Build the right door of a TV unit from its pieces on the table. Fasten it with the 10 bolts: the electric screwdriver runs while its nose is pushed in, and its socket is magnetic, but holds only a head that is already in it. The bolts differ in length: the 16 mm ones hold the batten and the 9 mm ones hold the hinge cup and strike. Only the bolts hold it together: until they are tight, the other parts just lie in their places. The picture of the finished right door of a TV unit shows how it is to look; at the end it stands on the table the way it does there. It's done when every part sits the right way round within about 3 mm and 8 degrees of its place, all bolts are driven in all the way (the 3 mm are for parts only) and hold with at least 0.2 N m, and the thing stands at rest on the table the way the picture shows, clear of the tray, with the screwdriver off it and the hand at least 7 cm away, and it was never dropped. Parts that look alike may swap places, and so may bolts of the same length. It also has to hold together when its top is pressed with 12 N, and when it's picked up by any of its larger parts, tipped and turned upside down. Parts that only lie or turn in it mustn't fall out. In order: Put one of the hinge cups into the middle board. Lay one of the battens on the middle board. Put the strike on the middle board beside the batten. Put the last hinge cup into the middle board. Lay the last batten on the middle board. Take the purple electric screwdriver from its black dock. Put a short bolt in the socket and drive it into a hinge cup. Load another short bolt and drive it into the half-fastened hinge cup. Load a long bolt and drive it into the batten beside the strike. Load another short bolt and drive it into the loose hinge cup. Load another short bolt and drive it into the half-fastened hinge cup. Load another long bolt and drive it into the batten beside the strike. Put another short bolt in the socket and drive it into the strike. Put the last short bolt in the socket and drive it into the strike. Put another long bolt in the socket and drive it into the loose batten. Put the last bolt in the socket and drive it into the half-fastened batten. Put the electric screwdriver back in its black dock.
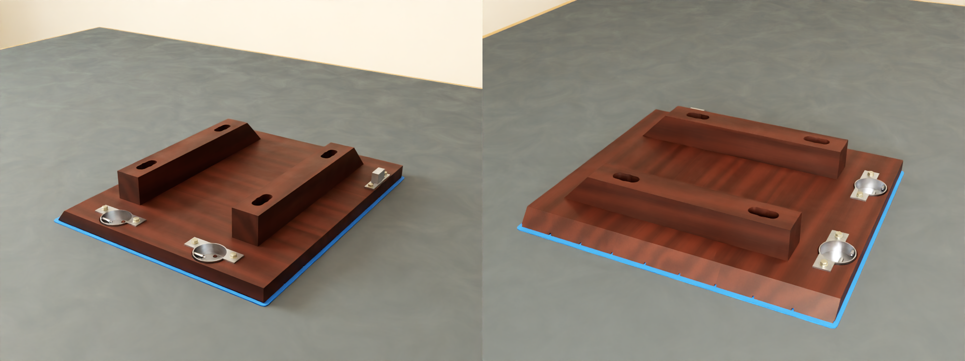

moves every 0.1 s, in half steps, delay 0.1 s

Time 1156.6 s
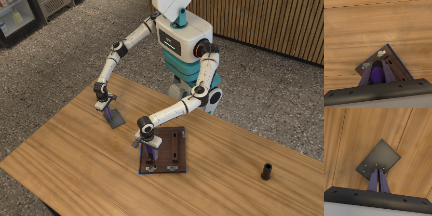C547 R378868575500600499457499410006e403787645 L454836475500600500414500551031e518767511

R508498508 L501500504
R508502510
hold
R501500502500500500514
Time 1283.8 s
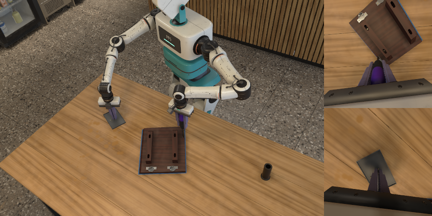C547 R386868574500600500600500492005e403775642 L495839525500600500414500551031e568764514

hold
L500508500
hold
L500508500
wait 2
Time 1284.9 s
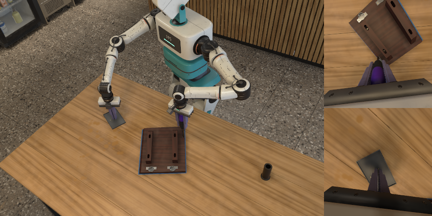C547 R386868575500600500600500492004e403775642 L495839525501600500415500552031e568764514

hold
hold
hold
hold
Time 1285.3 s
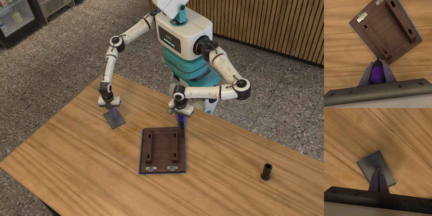C547 R386868575500600500600500492002e402775642 L495839525500600500415500552031e568764514

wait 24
R498492500 L500502498
R499474498 L500486498
R501458502499508494500 L500466498
R513454513494522482500 L502442499
R523462524492534473500e471482553 L490434514
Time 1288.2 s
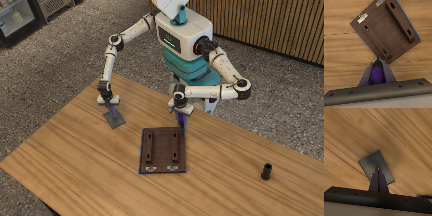C547 R386863575502600500599498490002e401773644 L495836525500600500415500552031e569763514

R528474529492542467500 L463448542e451494482
R530482530495544462500 L441462564
R530484530495544460500 L433468572
R529486532497544460500 L433472572
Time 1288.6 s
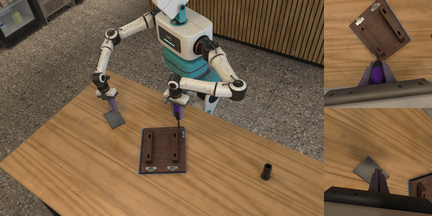C547 R391856581524597491589475462002e395770656 L488824533500600500415500552031e559762511

R527482533502542459500 L436472571e395492491
R525480533505540456500 L437474575
R525480533506538456500 L436476577
R525482533511538455500 L436478577e393486515
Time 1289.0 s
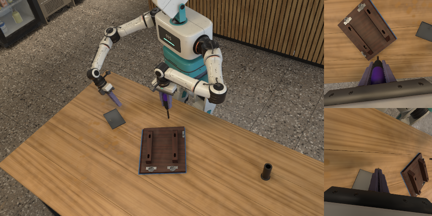C547 R397852588548585480560451436002e393774668 L473818549500600500415500552031e535761508

R527480533513536454500 L435478573
R526478535513532454500 L436480571
R525478535516530452500 L435478575
R523476534518528451500 L436476577
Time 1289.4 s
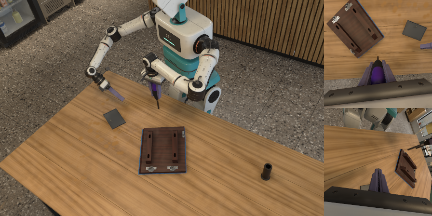C547 R402847595568568471521444420002e393779677 L459814565501600500414500552031e512758513

R523478532520526451500 L438478578
R523478532520522451500e505532524 L438478576
R523476534522520450500 L435476573e427474563
R523476534525516448500e516544520 L431472574
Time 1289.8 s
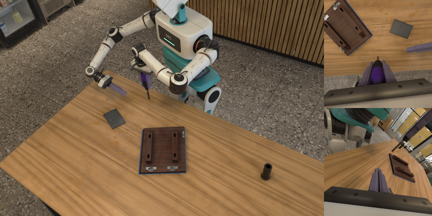C547 R407842602582545464485456411002e394785682 L444809582500600500414501552031e491755525

R521474534525514448500 L432468576
R525478533525510448500e521542513 L437474575
R531478526524508452500 L438480569
R538486513517504463500e520534517 L445490559
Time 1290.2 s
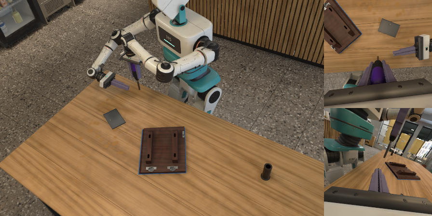C547 R411837610590518460463485408002e397793687 L430803598501600500414501552031e476749541

R540494495509502482500 L454504544
R534502488 L468510529
R516502492
hold
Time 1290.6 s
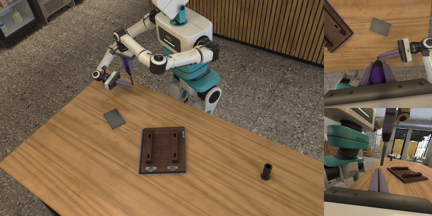C547 R419835610591506460460500409002e400798690 L419803609500600500415500552031e469748554

L500498498
hold
hold
hold
hold
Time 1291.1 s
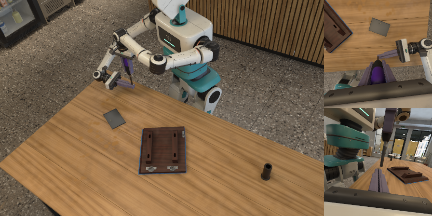C547 R420835610591506460460500409002e400798690 L419804609500600500415500552031e469748554

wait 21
L501500502
L507504506
L508508508
L504508507
R500498500 L503508505
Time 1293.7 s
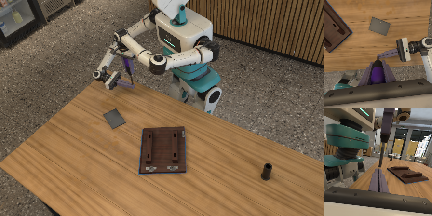C547 R420835610591506460460500409002e400798690 L420805610500600500414500552031e469749554

L501506502
L500506500
L500508500
L502510500
